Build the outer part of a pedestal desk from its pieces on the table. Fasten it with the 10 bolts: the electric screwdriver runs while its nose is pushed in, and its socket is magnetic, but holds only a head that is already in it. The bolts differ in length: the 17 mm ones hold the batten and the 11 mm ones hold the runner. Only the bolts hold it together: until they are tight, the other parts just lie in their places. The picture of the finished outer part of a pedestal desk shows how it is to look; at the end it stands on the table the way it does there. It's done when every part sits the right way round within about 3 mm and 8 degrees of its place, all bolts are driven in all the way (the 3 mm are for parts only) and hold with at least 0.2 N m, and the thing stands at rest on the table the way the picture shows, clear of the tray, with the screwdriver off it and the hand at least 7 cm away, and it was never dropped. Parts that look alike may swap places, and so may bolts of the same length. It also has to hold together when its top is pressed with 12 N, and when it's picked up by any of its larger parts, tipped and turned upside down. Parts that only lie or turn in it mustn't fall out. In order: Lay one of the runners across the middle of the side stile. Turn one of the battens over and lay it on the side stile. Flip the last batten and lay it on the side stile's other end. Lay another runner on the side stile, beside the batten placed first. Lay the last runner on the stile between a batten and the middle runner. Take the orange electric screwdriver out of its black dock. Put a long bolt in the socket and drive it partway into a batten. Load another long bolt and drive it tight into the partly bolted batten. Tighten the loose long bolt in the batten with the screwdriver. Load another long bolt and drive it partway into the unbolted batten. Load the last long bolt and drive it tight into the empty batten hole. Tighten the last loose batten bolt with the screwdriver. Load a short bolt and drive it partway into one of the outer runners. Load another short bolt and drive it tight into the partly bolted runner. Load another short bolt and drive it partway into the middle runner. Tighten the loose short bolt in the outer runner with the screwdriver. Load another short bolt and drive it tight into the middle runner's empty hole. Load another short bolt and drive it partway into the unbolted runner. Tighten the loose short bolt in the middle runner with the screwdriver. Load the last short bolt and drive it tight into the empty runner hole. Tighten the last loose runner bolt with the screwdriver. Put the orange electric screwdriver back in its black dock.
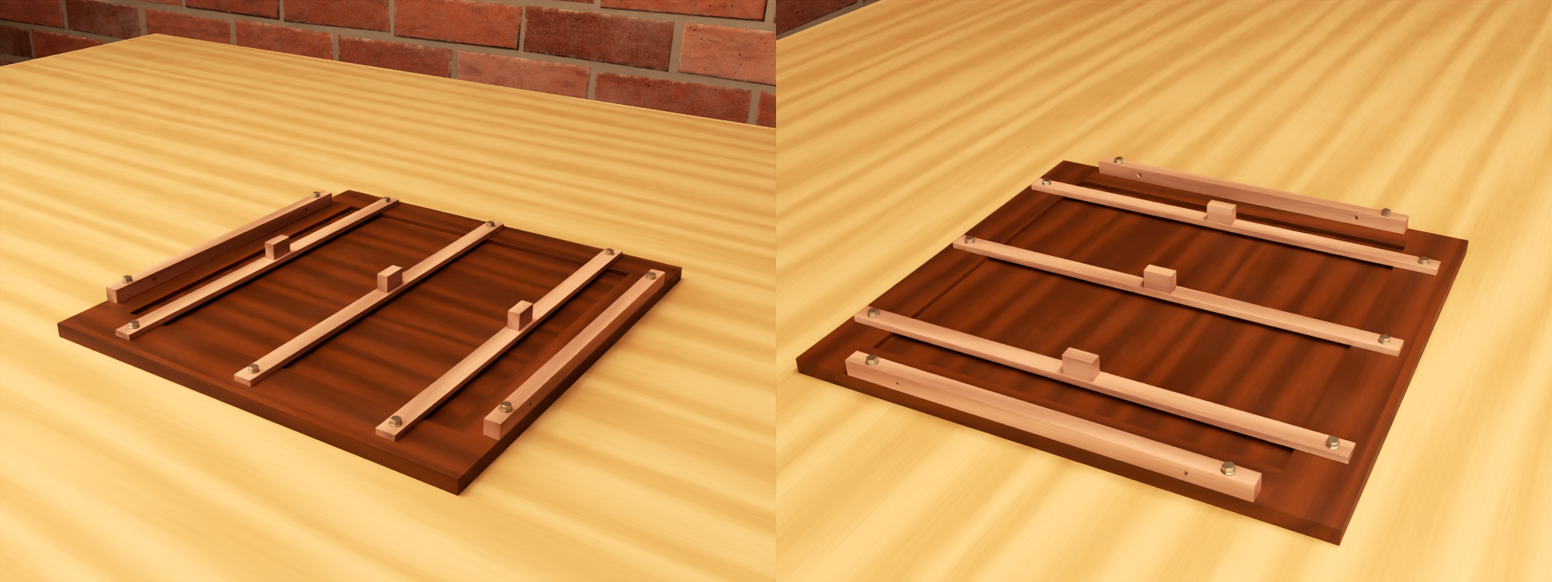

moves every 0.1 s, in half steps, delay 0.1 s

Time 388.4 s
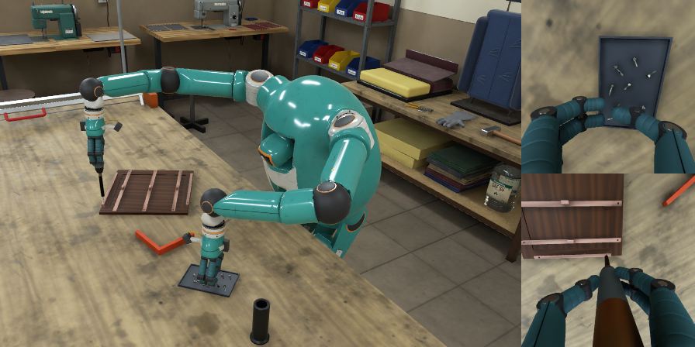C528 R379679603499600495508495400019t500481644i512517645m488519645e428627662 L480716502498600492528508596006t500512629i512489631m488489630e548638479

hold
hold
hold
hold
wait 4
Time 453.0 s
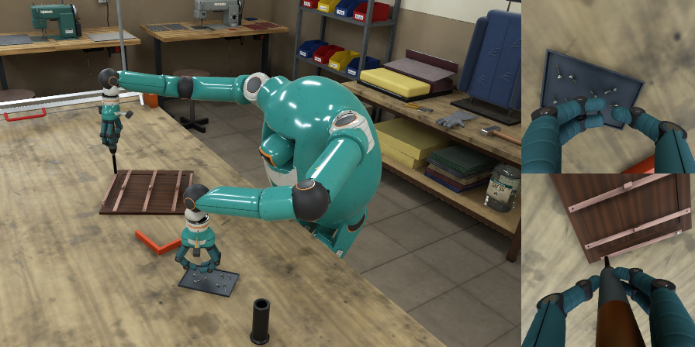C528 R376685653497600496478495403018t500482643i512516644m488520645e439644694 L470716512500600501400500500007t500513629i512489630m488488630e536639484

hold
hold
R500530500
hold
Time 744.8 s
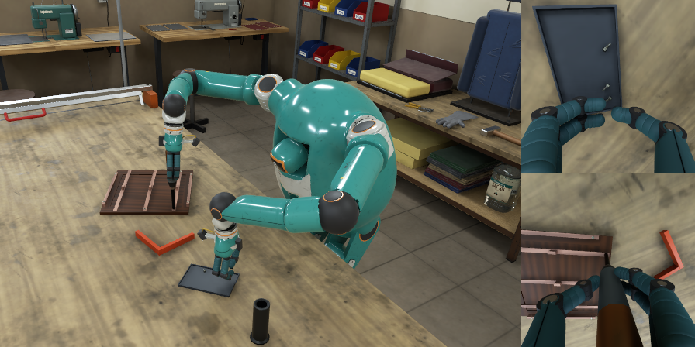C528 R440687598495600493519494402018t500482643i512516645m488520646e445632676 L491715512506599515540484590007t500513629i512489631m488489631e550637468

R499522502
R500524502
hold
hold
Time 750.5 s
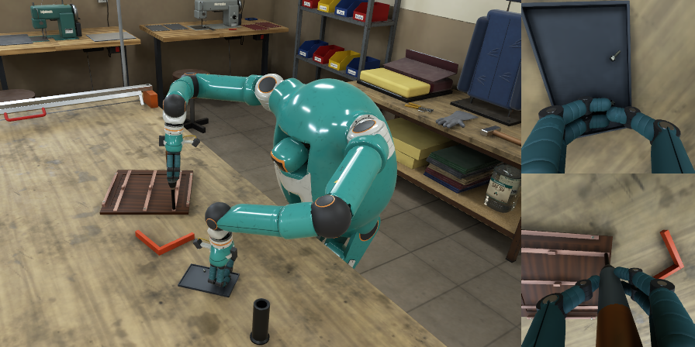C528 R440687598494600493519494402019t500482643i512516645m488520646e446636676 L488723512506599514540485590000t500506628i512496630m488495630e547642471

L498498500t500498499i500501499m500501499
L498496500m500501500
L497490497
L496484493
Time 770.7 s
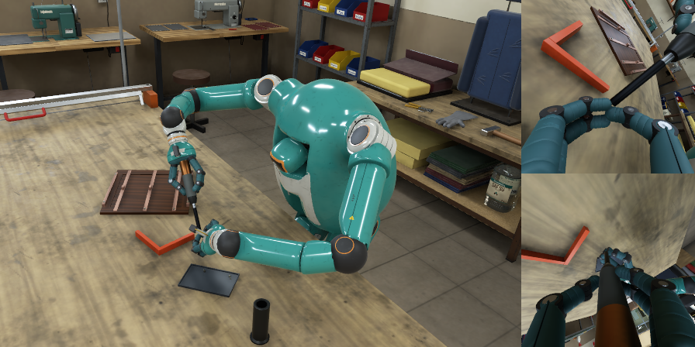C528 R458682565529574439593463499019t500482643i512518645m488519645e447650674 L468712546460547578544435562000t500505629i512496630m488496630e561670476

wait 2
L502500500
L502502500
L500504500
L500508498i500502499m500501500
L503510495t500499499
L506512492
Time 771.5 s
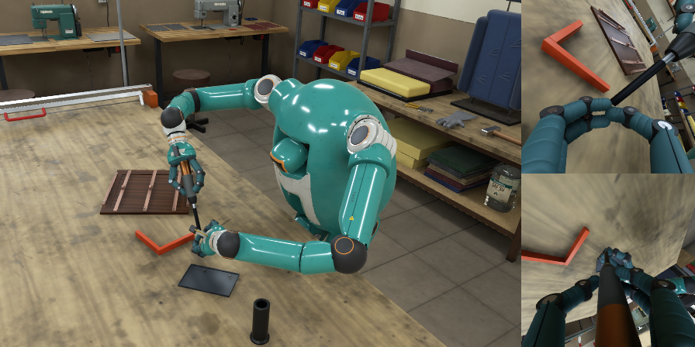C528 R458682565529574440593463499019t500482643i512518645m488519645e447650674 L468713546460547578544435562000t500505629i512496630m488496630e561671476

L506510492
L503508495
L501508498
L501506498
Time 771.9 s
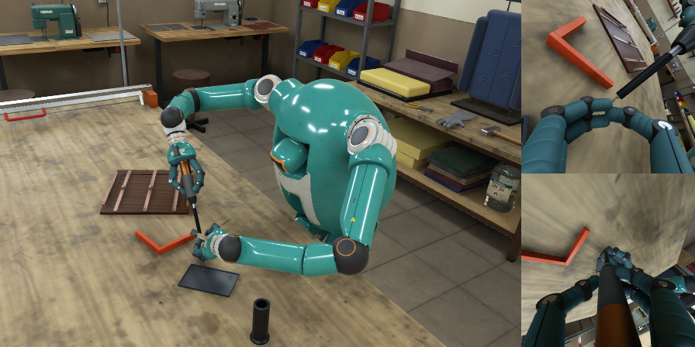C528 R458682565529575440593463499019t500482643i512518645m488519645e447650674 L469715545460547578544435562000t500505629i512497630m488496630e562672476

hold
hold
hold
R500498500
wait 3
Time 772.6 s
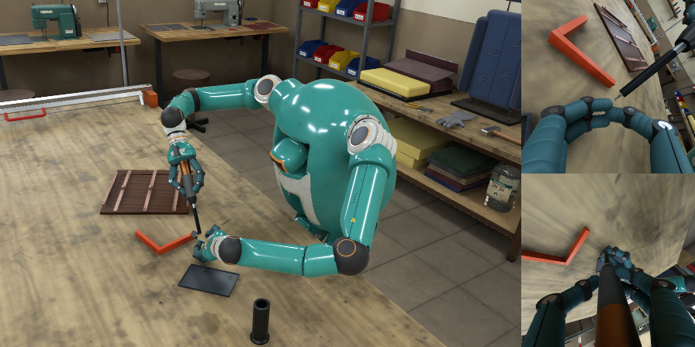C528 R458682565529575440593463499019t500482643i512518645m488519645e447649673 L470715544460547578544435562000t500505629i512497630m488496630e563672476

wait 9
Ri500478491
hold
hold
hold
hold
hold
hold
hold
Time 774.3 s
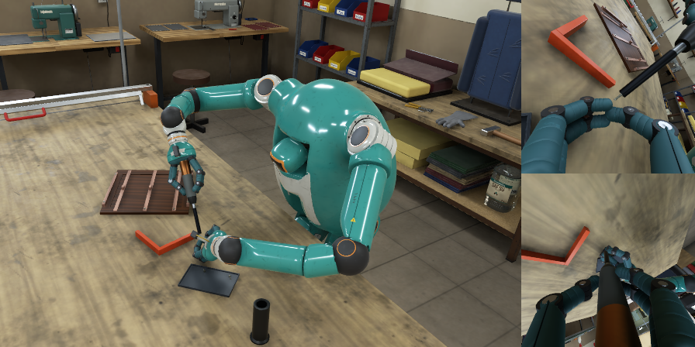C528 R458682565529575440593463499019t500482643i512518645m488519645e447649673 L470716544460547578544435562000t500505629i512497630m488496630e563672476

hold
hold
hold
hold
Ri500477490
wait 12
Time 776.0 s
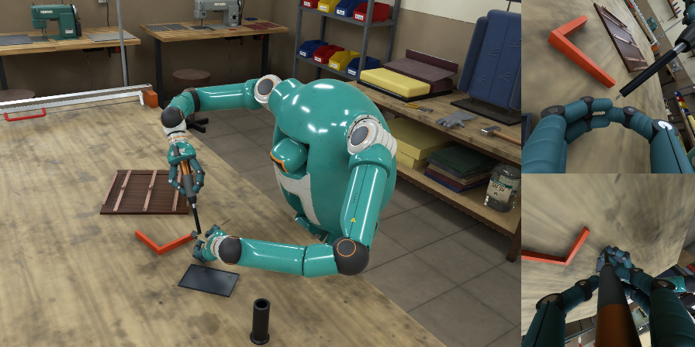C528 R458682565529575440593463499019t500482643i512518645m488519645e447649673 L470716544460547578544435562000t500505629i512497630m488496630e563672476

hold
hold
hold
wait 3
R499498502 L500498500e497490497
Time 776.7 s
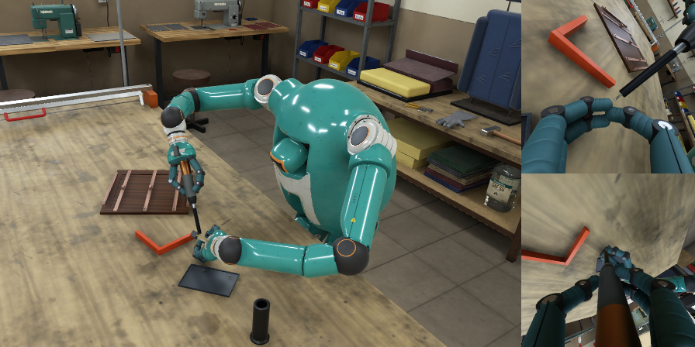C528 R458682565529575440593463499019t500482643i512518645m488519645e447649673 L470716544460547578544435562000t500505629i512497630m488496630e563672476

R495492512502504500500 L500484500500494498500
R488488528504512501500 L500466498497488497500
R480488550507524502500 L501442496492482494500
R472486569511532501500 L500422494490474492500
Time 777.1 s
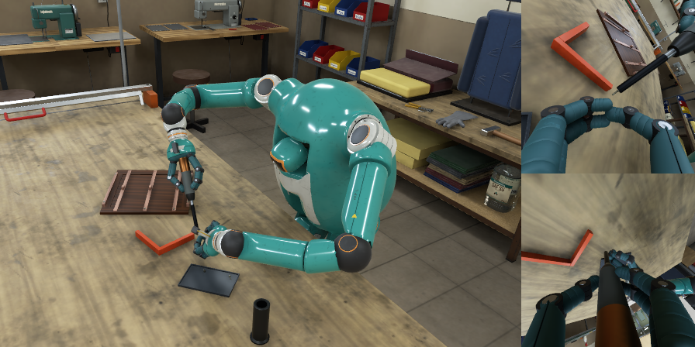C528 R456681569524576440593464492019t500482643i512518645m488519645e448647676 L469711544456550575538435566000t500505629i512497630m488496630e563668474

R467488574513536501500 L503412495492472492500e492386459
R466494570513540503500 L505412497494472491500
R468496568515540500500 L503414497493472489500e498418482
R468494568514536499500 L503420497493470487500e502462493
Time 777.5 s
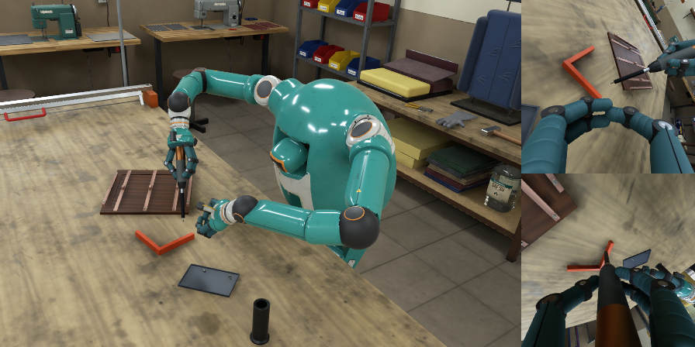C528 R448679585506582443587467462019t500482643i512517645m488519645e454635691 L470692543445557561520438576000t500505629i512497630m488496630e562645465

R468496568514536499500 L500422494492466485500e498484499
R465496575514542499500 L500414490489454482500e480488503
R460494586516546498500 L500402485488440476500
R459494591517548496500 L500400484490424469500t500501500i500499500m500499500
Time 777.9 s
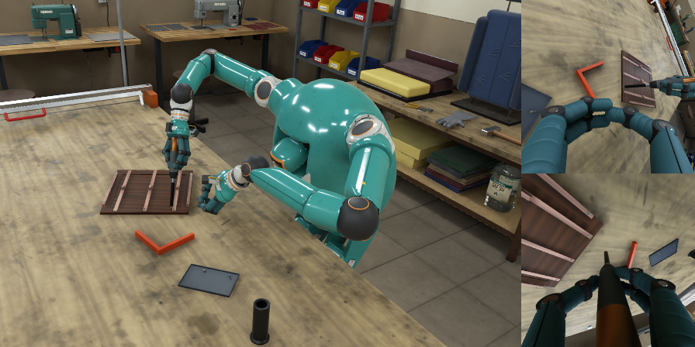C528 R440678601491588453570472434019t500482643i512517645m488519645e462619700 L470673540438568538488444582000t500505629i512497630m488496630e560639465

R458492589517550494500 L499406486493414465500t500502500i500497500m500498500
R459494593515550492500 L496428484498408459500t500505501i500493501m500495501
R458494595515550492500 L493454481503402454500t500504501i500495501
R455494594514550490500 L490490478509400454500t500504501i500495501m500496501e415450565
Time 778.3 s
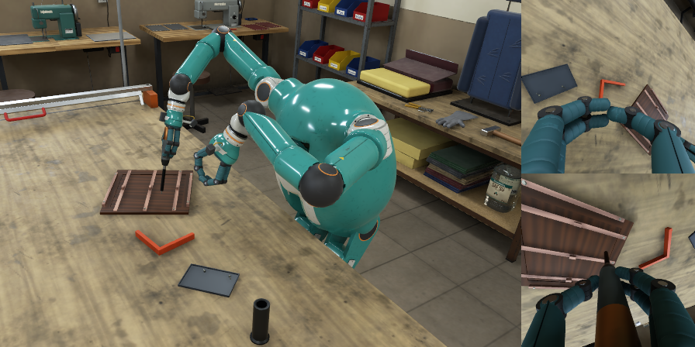C528 R430678622480593469539478410019t500482643i512517645m488519645e473598702 L470656535448585497428458555000t500508629i512493630m488493631e541623473

R451494593514550488500 L490520476516400457500t500503500i500497500m500497500e443460551
R451494593511548487500 L492552475523404461500
R455494592511548487500 L496574476525410469500
R458496589511550487500 L499594478525420475500
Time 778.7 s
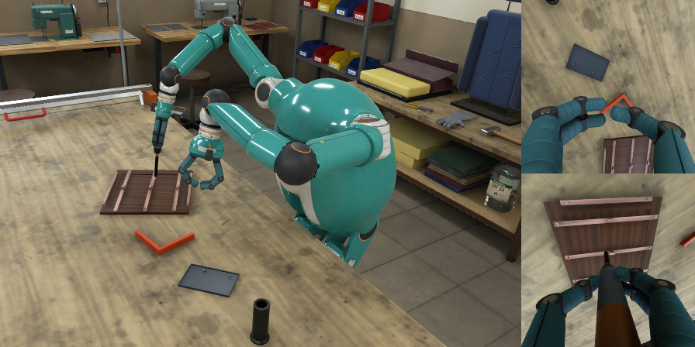C528 R420677643481597485501485401019t500482643i512517645m488519645e478589700 L469663530485598486403483484005t500512629i512489631m488490631e527617483

R458496587509548485500 L499598478524430482500t500501500i500499500m500499500
R464502577507542488500 L500604482524442488500
R470508563506532490500 L498608484519452493500
R481510540502520493500 L498608484517458496500e522560488
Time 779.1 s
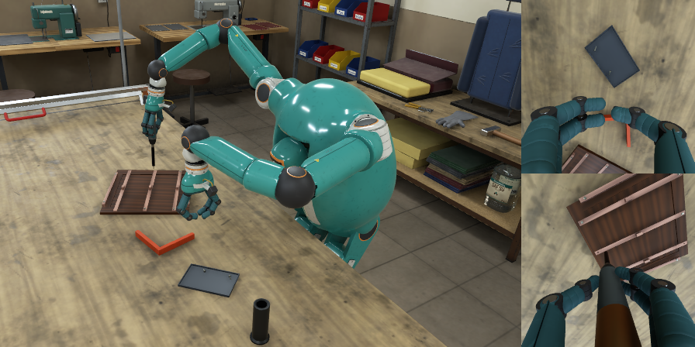C528 R411677661488599497467493406019t500482643i512517645m488519645e477591700 L469685526503600501422503438007t500512629i512489631m488489631e527631482

R490510519501510498500 L497604486516464498500
L497596488514468499500
R500500500 L502590491512472499500
L502568493508478500500
